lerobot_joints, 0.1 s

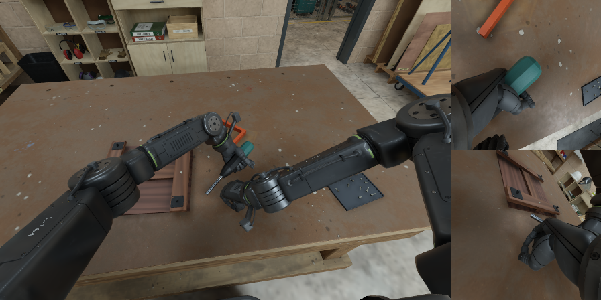R joints 89 38 -128 126 23 -44 79, 395 -62 34, -2 -1 -100, 73 68 -2, 0, tips 15 34 90, 16 45 91, 6 36 56, -8 35 50, -18 34 45. L joints 64 1 -78 51 99 -69 74, 501 -143 71, -65 -69 -32, -45 1 89, 0, tips 13 -40 97, 19 -19 92, 5 -35 63, -8 -32 62, -19 -31 60. Torso joints 691. Base. Camera 132 -11 598, 65 -8 -76, -12 -99 0
{"right_j1.pos": 89.2, "right_j2.pos": 38.1, "right_j3.pos": -127.9, "right_j4.pos": 125.7, "right_j5.pos": 22.9, "right_j6.pos": -44.2, "right_j7.pos": 78.5, "right_grip.pos": 0, "right_thumb_x.pos": 15.2, "right_thumb_y.pos": 34.0, "right_thumb_z.pos": 90.1, "right_index_x.pos": 15.8, "right_index_y.pos": 44.9, "right_index_z.pos": 90.9, "right_middle_x.pos": 5.5, "right_middle_y.pos": 36.5, "right_middle_z.pos": 56.1, "right_ring_x.pos": -8.3, "right_ring_y.pos": 34.8, "right_ring_z.pos": 49.8, "right_little_x.pos": -18.2, "right_little_y.pos": 34.2, "right_little_z.pos": 45.1, "left_j1.pos": 64.4, "left_j2.pos": 1.0, "left_j3.pos": -77.6, "left_j4.pos": 50.6, "left_j5.pos": 99.2, "left_j6.pos": -69.0, "left_j7.pos": 73.8, "left_grip.pos": 0, "left_thumb_x.pos": 13.4, "left_thumb_y.pos": -39.5, "left_thumb_z.pos": 97.1, "left_index_x.pos": 18.6, "left_index_y.pos": -19.2, "left_index_z.pos": 92.0, "left_middle_x.pos": 4.9, "left_middle_y.pos": -34.6, "left_middle_z.pos": 63.3, "left_ring_x.pos": -8.3, "left_ring_y.pos": -32.3, "left_ring_z.pos": 61.9, "left_little_x.pos": -18.9, "left_little_y.pos": -31.4, "left_little_z.pos": 60.3, "t1.pos": 691.2, "forward.pos": 0.0, "left.pos": 0.0, "turn_left.pos": 0.0}

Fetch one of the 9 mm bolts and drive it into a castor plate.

{"right_j1.pos": 89.1, "right_j2.pos": 38.1, "right_j3.pos": -127.9, "right_j4.pos": 125.7, "right_j5.pos": 22.8, "right_j6.pos": -44.2, "right_j7.pos": 78.5, "right_grip.pos": 0, "right_thumb_x.pos": 15.7, "right_thumb_y.pos": 35.6, "right_thumb_z.pos": 89.6, "right_index_x.pos": 15.9, "right_index_y.pos": 42.9, "right_index_z.pos": 89.7, "right_middle_x.pos": 5.5, "right_middle_y.pos": 36.5, "right_middle_z.pos": 56.2, "right_ring_x.pos": -8.4, "right_ring_y.pos": 34.7, "right_ring_z.pos": 49.8, "right_little_x.pos": -17.5, "right_little_y.pos": 34.2, "right_little_z.pos": 44.4, "left_j1.pos": 64.4, "left_j2.pos": 0.7, "left_j3.pos": -77.7, "left_j4.pos": 50.3, "left_j5.pos": 98.8, "left_j6.pos": -68.5, "left_j7.pos": 74.5, "left_grip.pos": 0, "left_thumb_x.pos": 19.4, "left_thumb_y.pos": -53.7, "left_thumb_z.pos": 90.9, "left_index_x.pos": 21.7, "left_index_y.pos": -4.0, "left_index_z.pos": 75.8, "left_middle_x.pos": 5.0, "left_middle_y.pos": -35.0, "left_middle_z.pos": 60.6, "left_ring_x.pos": -8.7, "left_ring_y.pos": -33.9, "left_ring_z.pos": 55.0, "left_little_x.pos": -18.0, "left_little_y.pos": -33.2, "left_little_z.pos": 50.2, "t1.pos": 691.4, "forward.pos": 0.0, "left.pos": -0.1, "turn_left.pos": 0.0}
